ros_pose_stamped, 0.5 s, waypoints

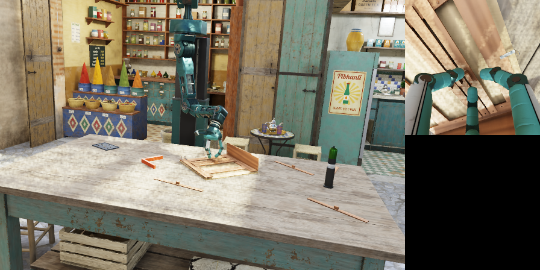R 339 262 49, 1 1 -100, -95 30 -1, 30, tips 0 -24 152, 20 11 152, -20 12 152. Base. Camera 2163 633 605, -95 -22 -23, -24 97 5
pose: {position: {x: 0.3392, y: 0.2624, z: 0.0492}, orientation: {x: -0.592, y: 0.806, z: -0.001, w: 0.008}}
gripper: {position: 0.0303}
thumb: {thumb_x: 0.0000, thumb_y: -0.0244, thumb_z: 0.1524}
index: {index_x: 0.0196, index_y: 0.0113, index_z: 0.1518}
middle: {middle_x: -0.0202, middle_y: 0.0117, middle_z: 0.1518}
base: {forward: 0.0000, left: 0.0000, turn_left: 0.000}

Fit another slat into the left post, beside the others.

pose: {position: {x: 0.3436, y: 0.2613, z: 0.0687}, orientation: {x: -0.592, y: 0.806, z: -0.001, w: 0.008}}
gripper: {position: 0.0237}
thumb: {thumb_x: 0.0000, thumb_y: -0.0192, thumb_z: 0.1527}
index: {index_x: 0.0176, index_y: 0.0105, index_z: 0.1524}
middle: {middle_x: -0.0177, middle_y: 0.0105, middle_z: 0.1524}
